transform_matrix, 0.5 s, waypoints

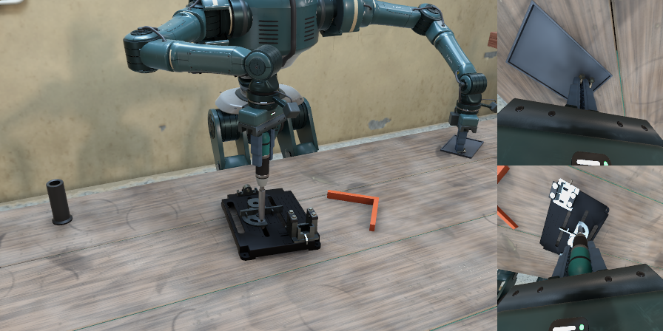R 512 -249 199, 0 0 -100, 50 -87 0, 30. L 343 513 15, 0 0 -100, 85 -53 0, 4. Base. Camera 1364 -634 655, -82 34 -45, 38 92 0
right matrix: 0.866 0.499 0.004 0.512 0.499 -0.866 0.001 -0.249 0.004 0.001 -1.000 0.199; gripper: 0.030
left matrix: 0.534 0.846 0.002 0.343 0.846 -0.534 0.003 0.513 0.004 0.000 -1.000 0.015; gripper: 0.004
base: 0.000 0.000 0.000

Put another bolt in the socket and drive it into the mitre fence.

right matrix: 0.867 0.499 0.012 0.511 0.499 -0.867 0.003 -0.249 0.012 0.003 -1.000 0.198; gripper: 0.000
left matrix: 0.534 0.845 0.000 0.344 0.845 -0.534 0.006 0.513 0.005 -0.003 -1.000 0.014; gripper: 0.000
